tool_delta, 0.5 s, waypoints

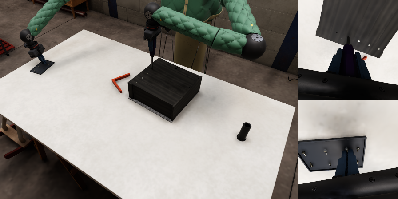R -761 981 1341, 23 97 -5, 22 0 98, 2. L 16 713 1109, 0 100 1, -49 1 -87, 27. Base. Camera 1758, 0 71 70, 100 0 0

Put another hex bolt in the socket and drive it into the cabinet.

R440495481503495483499 L500499508499501500490 B500500500
